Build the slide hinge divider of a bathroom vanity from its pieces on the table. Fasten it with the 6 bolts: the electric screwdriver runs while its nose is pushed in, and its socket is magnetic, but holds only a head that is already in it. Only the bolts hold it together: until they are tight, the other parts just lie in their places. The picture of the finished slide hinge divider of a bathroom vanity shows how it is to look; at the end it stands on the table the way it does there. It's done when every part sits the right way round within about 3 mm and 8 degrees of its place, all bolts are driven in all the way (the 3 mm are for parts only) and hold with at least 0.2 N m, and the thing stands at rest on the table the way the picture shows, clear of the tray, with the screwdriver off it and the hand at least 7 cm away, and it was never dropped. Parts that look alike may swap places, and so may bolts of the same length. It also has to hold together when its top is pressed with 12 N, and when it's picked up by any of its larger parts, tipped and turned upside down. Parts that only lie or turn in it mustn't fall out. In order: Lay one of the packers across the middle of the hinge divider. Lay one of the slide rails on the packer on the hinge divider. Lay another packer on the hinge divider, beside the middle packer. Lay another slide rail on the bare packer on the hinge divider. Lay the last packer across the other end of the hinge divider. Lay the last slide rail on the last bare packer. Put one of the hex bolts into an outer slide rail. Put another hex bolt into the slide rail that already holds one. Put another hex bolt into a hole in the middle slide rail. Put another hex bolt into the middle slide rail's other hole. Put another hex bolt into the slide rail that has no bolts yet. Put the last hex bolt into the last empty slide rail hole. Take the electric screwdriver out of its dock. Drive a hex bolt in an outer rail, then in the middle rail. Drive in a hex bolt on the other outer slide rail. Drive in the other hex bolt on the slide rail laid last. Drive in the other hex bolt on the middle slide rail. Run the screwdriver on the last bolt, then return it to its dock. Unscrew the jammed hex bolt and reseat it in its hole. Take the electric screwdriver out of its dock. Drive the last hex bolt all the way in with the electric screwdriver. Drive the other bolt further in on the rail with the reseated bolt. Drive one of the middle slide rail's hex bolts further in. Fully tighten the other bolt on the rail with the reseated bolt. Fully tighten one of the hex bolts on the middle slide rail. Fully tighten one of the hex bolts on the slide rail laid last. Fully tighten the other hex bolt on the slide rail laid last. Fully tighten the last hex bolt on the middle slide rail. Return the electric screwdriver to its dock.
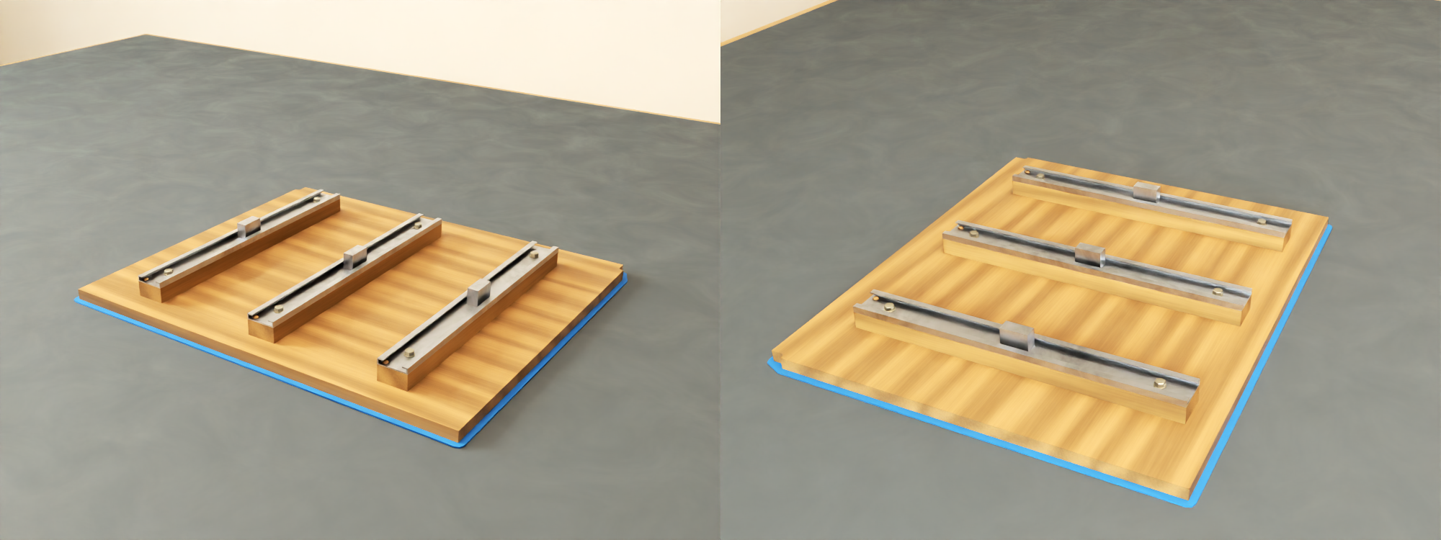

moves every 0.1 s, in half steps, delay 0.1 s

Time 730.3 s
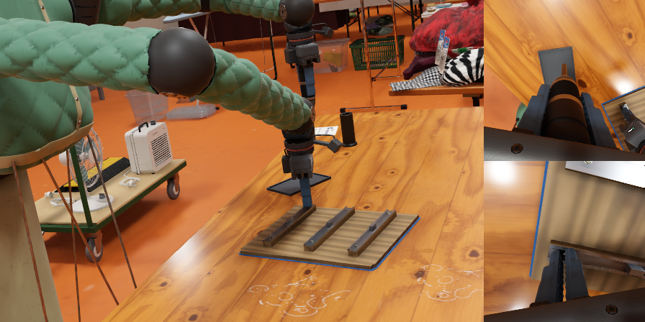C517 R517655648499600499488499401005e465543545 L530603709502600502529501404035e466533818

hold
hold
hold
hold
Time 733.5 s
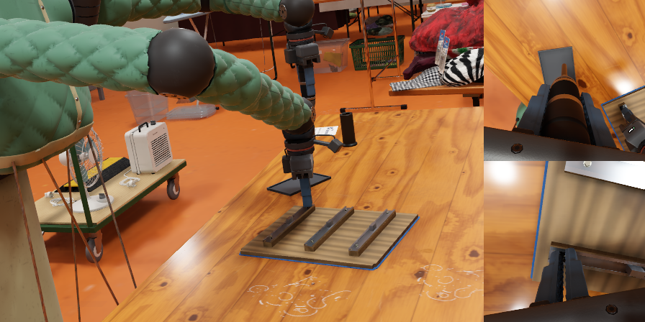C517 R517655648499600500488500401005e465543545 L530603709502600502529501404035e466533818

hold
hold
hold
hold
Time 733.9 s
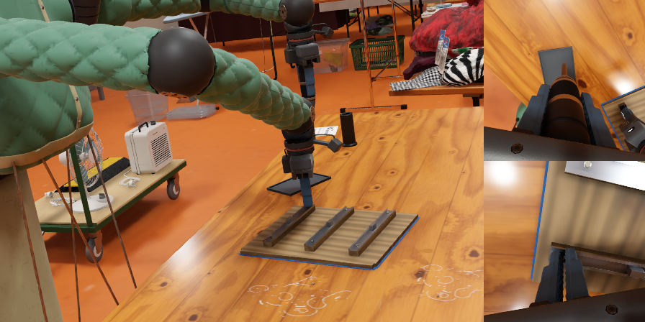C517 R518655648500600499488499401005e465543546 L530603709502600502529501404035e466533818

hold
hold
hold
hold
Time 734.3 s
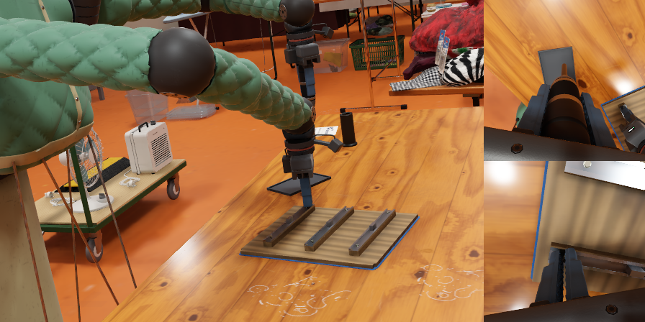C517 R517655648499600500488499401005e465543545 L530603709502600502529501404035e466533818

hold
R499500498501498497500
R499500498502490499500
R499500498500484500500
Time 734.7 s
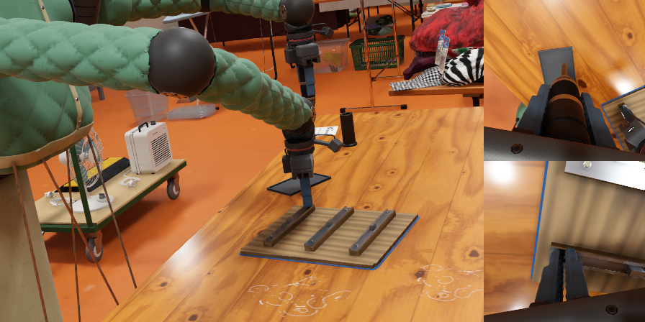C517 R518655648500600499489499401005e465543545 L530603709502600502529501404035e466533818

R499500498499478498500
R499500498500472500500
R498500496497468499500
R498500496499462498500
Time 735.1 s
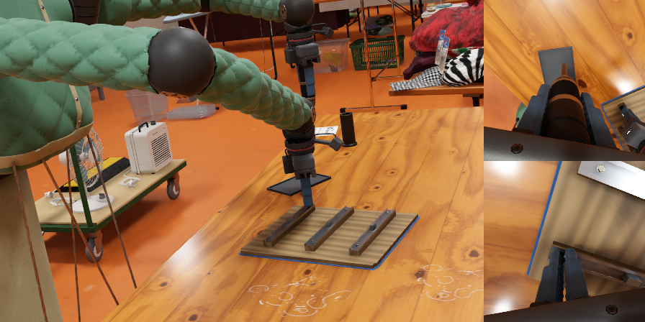C517 R518655648499600500504500400005e465543546 L530603709502600502529501404035e466533818

R497500495499456498500
R497500495500454500500e506498512
R497500495499448498500
R497500495499444498500
